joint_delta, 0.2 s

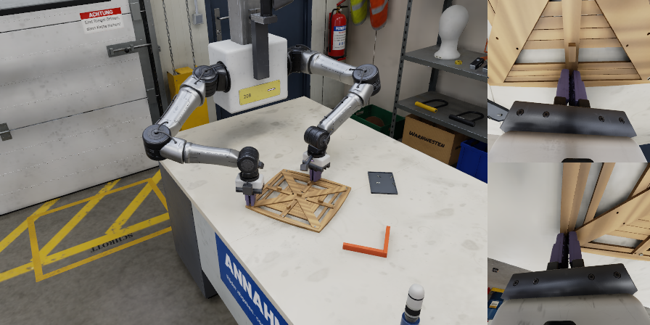R joints 64 56 -82 110 -108 82 97, 464 -282 27, -1 0 -100, 67 74 -1, 6. L joints 89 15 -115 98 85 -65 9, 471 11 25, 0 0 -100, -97 -26 0, 5. Torso joints 257. Base. Camera 1524 -851 896, -77 40 -51, 49 87 -6

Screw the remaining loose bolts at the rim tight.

R476499531503487512778499 L488498486496486515394495 T499 B500500500
